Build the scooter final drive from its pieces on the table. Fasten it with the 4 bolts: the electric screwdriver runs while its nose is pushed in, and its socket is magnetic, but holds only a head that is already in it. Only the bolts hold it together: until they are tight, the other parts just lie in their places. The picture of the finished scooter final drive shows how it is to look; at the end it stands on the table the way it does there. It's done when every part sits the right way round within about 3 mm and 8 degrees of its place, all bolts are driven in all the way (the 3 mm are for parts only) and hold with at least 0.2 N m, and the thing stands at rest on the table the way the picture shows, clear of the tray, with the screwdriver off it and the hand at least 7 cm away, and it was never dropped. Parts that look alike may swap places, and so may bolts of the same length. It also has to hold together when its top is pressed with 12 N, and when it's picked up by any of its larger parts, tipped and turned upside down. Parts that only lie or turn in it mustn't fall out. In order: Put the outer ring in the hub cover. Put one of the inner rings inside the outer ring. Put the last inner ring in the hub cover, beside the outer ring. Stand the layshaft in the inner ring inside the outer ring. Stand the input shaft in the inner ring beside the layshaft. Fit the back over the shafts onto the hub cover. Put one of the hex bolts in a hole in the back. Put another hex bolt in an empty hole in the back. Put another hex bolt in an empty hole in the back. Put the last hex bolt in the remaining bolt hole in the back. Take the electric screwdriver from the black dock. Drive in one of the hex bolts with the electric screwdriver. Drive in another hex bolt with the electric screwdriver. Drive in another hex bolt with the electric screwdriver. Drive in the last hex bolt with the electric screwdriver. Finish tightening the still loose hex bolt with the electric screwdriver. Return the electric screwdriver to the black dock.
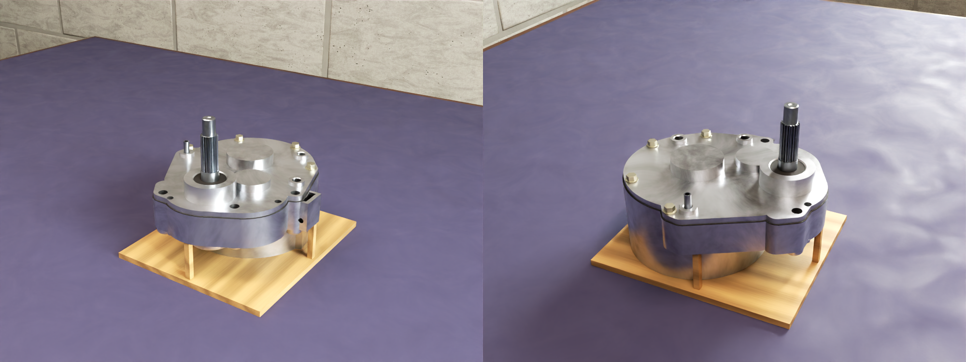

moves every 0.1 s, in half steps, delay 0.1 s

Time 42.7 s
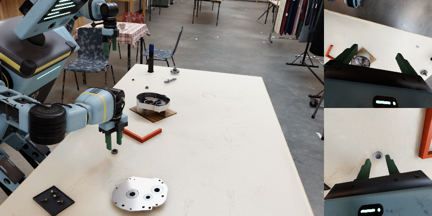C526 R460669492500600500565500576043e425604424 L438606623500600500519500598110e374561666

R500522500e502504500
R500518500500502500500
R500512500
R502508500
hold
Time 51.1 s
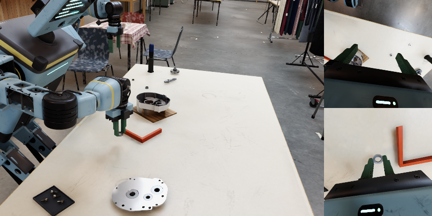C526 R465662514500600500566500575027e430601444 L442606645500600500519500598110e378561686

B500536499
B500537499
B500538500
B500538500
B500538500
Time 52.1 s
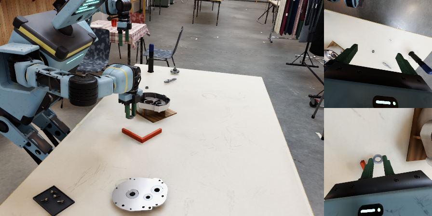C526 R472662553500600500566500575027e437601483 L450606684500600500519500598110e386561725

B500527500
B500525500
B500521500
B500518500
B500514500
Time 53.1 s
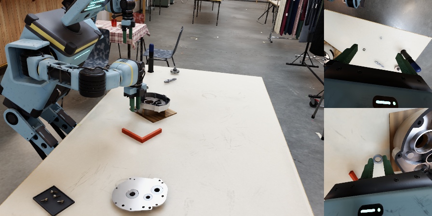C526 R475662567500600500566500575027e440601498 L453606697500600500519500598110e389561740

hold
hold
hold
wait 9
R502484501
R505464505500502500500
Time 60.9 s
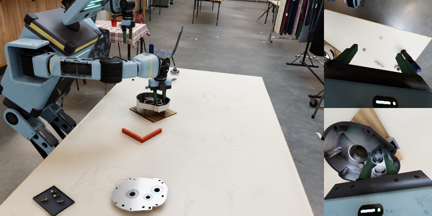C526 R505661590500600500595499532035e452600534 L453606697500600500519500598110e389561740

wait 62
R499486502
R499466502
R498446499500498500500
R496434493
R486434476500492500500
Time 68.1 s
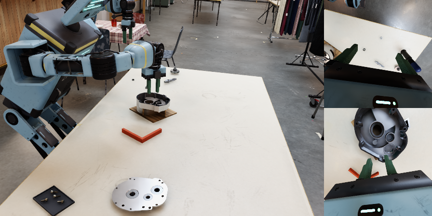C526 R492639569501600500585499553035e446588511 L453606697500600500519500598110e389562740

R448476409500472502500
R447474412500472500500
R448476409498472500500
R451476411499472502500e440490426
R451476413500472502500
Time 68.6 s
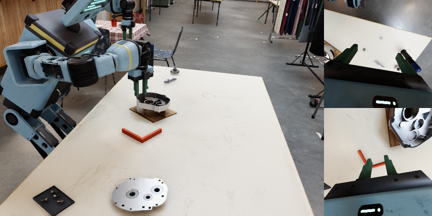C526 R480633547501600500570500572035e431587487 L453606697500600500519500598110e389561740

R449474413500472502500
R447478414499474502500
R450478415498474500500
R449478413500472500500
R449476411500472502500e419500453
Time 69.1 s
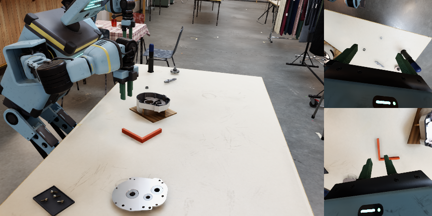C526 R464626521501600501546499589035e411587471 L453606697500600500519500598110e389561740

R449474411499472502500
R451476413498474500500
R452478415500474500500
R455478420500476500500
R463482437499480502500
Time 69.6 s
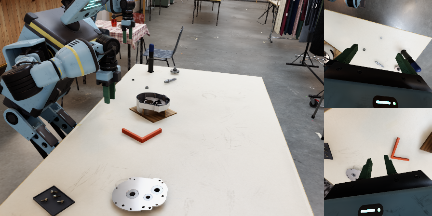C526 R452620498501600500524499597035e390589461 L453606697500600500519500598110e389561740

R476486458499486502500
R489492478
R496498491500498500500
hold
hold
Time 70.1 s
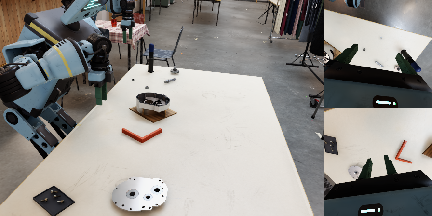C526 R449618494500600500519500598035e385590460 L453606697500600500519500598110e389561740

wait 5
L502500500
L510500500501498496500
L527502500504496489500
L545502500504496483500
L561500498505494476500
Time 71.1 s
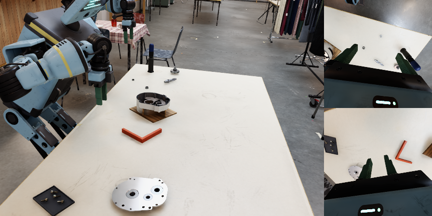C526 R449618494500600500519500598035e385590460 L458606697508600502517497598110e391560740

L577496497505492468500e521488495
L591492493504492462500
R500500500 L604486488502496456500
L615480482501498451500
L619474473498502447500e539494491
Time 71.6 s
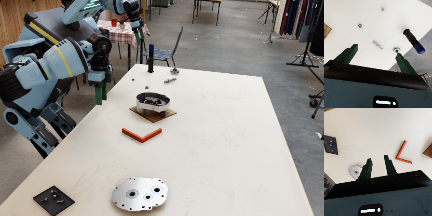C526 R449618494500600500519500598035e385589460 L480604695538592506510489599110e400558739

L620466460494508446500
L613458447491512445500
L606452435487518445500
L594450425486524448500
L578450418485528452500
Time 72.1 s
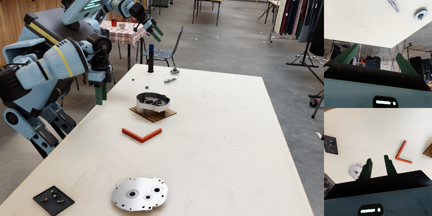C526 R449618494500600500519500598035e385590460 L511594682576564494515491598110e412558736

L562454412484532457500
L543460410483536461500
L527466414482538467500e535524500
L514472419485538473500
L501480426489534478500e528522498
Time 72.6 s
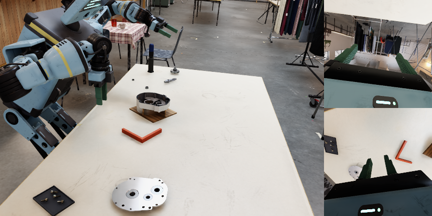C526 R449618494500600500519500598035e385589460 L524583659586532461542495590110e423562735

L495488435490532482500e524520499
L492492446491530486500
L489496460493524489500
L489500470496518493500e510510500
L491500479499512496500
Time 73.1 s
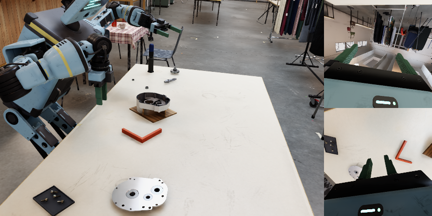C526 R449618494500600500519500598035e385590460 L522581643576516437565494576110e428566735

L495500489500506498500
hold
hold
hold
hold
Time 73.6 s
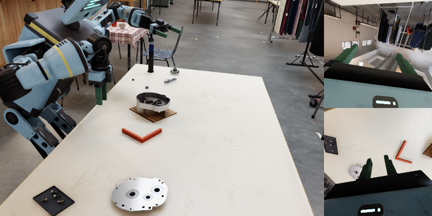C526 R449618494500600500519500598035e385590460 L521581642574516435567494574110e428567735

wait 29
L500498508501502496500
L501498520502504489500
L497498533502508483500
L494500545505512478500
L489508550508516472500
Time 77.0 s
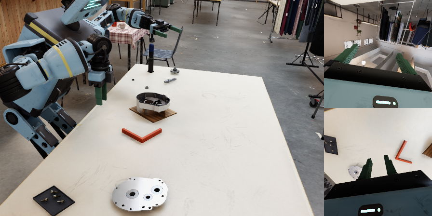C526 R449618494500600500519500598035e385590460 L521581647572510432569486571110e424573739

L483522551509520469500
L475540545511524467500e471580527
L464554531513528466500
L456570514515530468500
L450578497515534468500e491598506
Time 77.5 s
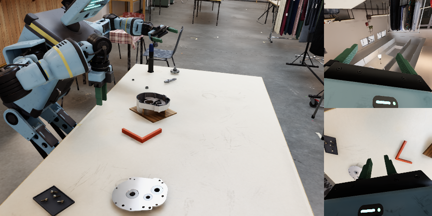C526 R449618494500600500519500598035e385590460 L512593659554498416574454549110e417594745

L449586483514536470500
L447588473513536475500
L449580465511534477500e509576488
L455564465510530481500
L465550471507524486500
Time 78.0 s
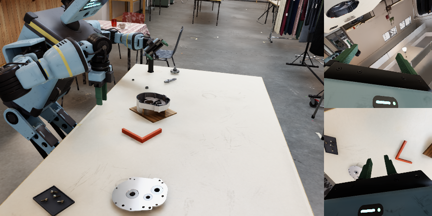C526 R449618494500600500519500598035e385590460 L499614651524498403572433519110e419616743

L475532479506518490500
L488516491
hold
L498500500500500500500
L500500500
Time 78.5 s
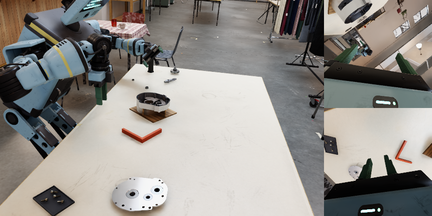C526 R449618494500600500519500598035e385590460 L495619648516500401570429512110e420619742

hold
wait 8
L498500499501502498500
L497500497
L497500495503504495500
L494502493504506493500
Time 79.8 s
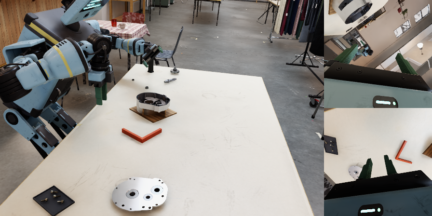C526 R449618494500600500519500598035e385590460 L495619648515501401569428510110e421620741

L492502494506508492500
L492502492506508490500e510492498
L490502490508510490500
L490502490510512490500
L490504490511512487500e516494496
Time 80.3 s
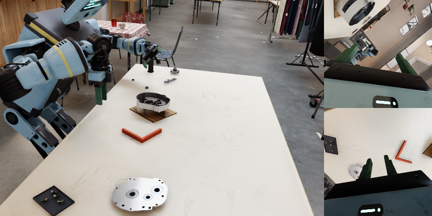C526 R449618494500600500519500598035e385590460 L492619645506507400562421498110e423619740

L488504491511512485500
L486506493513514485500e516488496
L488508493515516484500e518484496
L488508494516516482500
L489510496518516481500e517486494
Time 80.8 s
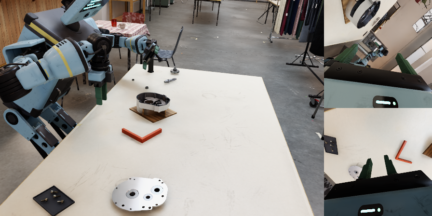C526 R449618494500600500519500598035e385590460 L489621643496518402550415482110e428616739

L490512500518518481500e519482496
L491512504520518481500
L491512506521516483500e517482494
L494512510523516482500e518474496
L497514513524518480500e518474496
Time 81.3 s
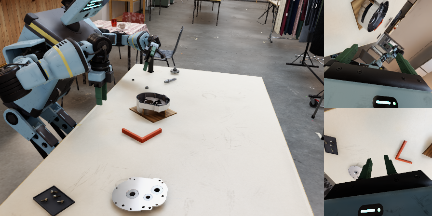C526 R449618494500600500519500598035e385590460 L487624644485538409530414460110e433611738

L498514517526518480500e515478494
L501510522527516482500e513474495
L504512526527514484500e512474497
L507510529527514482500e512474497
L508506535528514481500e508472498
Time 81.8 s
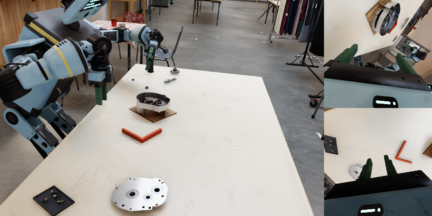C526 R449618494500600500519500598035e385590460 L487628650481562424507423436110e436604737

L509504539529512483500e505470497
L510504543529512485500e505470497
L512504544530510487500
L513500548530508487500e504474499
L513494548528508487500e500468500
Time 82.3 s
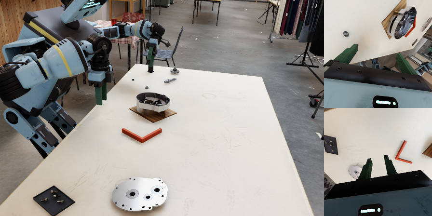C526 R449618494500600500519500598035e385589460 L490629661484582445489444418110e438597736

Re502504500 L512490551526506488500
L512490551526504490500e496474501
Re502506500 L512488553526504490500
L512484551524502490500e496470501
Re502508501 L507486550525500494500
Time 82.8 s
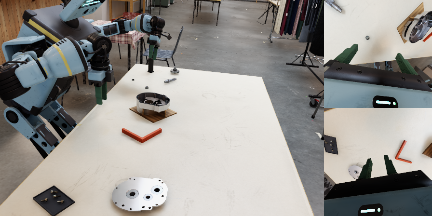C526 R449619494500600500519500598035e385589460 L493626677491595470480469407110e437591737

L509478547523500493500e492468500
Re502510501 L504488544521500495500
L507478541517500494500e490474500
L503488540518500496500
L504476536515498494500e490476500
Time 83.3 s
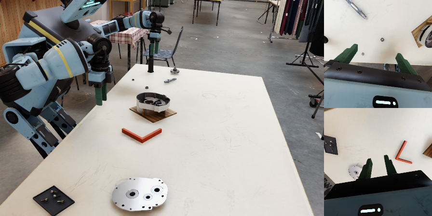C526 R449618494500600500519500598035e385590460 L495620689497599489479488403110e435585737

Re498494500 L501486531514498497500
L500486527512498497500
L501488522510500498500
L500494518508500500500
L501492514506498499500
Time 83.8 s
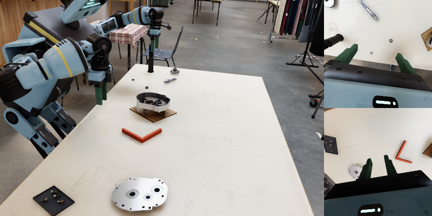C526 R449618494500600500519500598035e385590460 L495617695499600498480498402110e433582737

L500496508
L499498504502500500500
hold
hold
hold
